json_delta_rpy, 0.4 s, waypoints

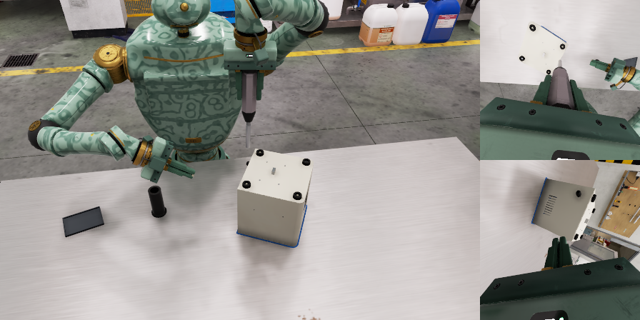R 499 8 963, 7 87 -49, -42 47 77, 2. L 510 168 1214, -1 0 -100, -9 -100 0, 33. Base. Camera 1255 89 1667, -75 6 -66, 8 100 0

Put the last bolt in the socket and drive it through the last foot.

{"right": {"position": {"x": 3.9, "y": 50.1, "z": 21.3}, "rotation": {"roll": 6.0, "pitch": -24.2, "yaw": 8.9}, "grip": 0.00}, "left": {"position": {"x": -0.2, "y": -0.1, "z": 1.1}, "grip": 0.21}}
